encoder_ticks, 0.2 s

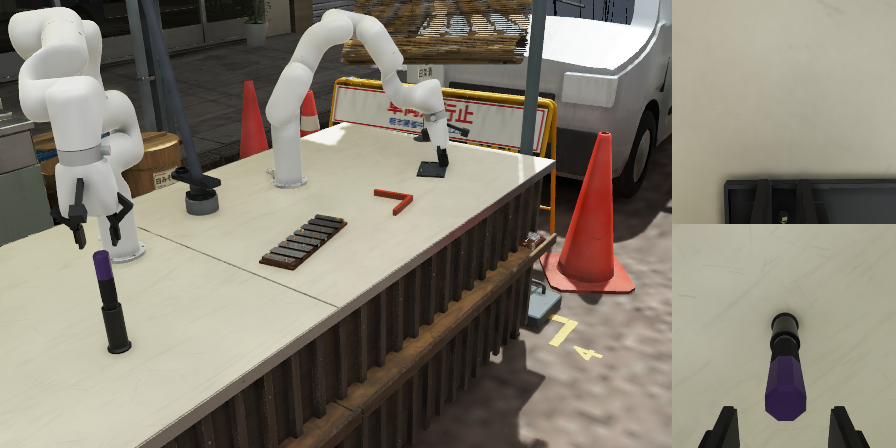R joints 19 -6 -51 116 -5 68 12, 435 -587 257, 0 0 -100, -68 -73 0, 54. L joints -36 29 -15 119 29 25 -49, 412 757 31, 19 9 -98, 42 -91 0, 15. Camera 1492 -1143 757, -58 70 -41, 78 63 -3
2263,1978,1462,3371,1992,2818,2189,54,1636,2373,1879,3396,2382,2333,1487,15

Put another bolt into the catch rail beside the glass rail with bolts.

2263,1978,1462,3371,1992,2819,2189,54,1635,2373,1879,3396,2383,2332,1486,15
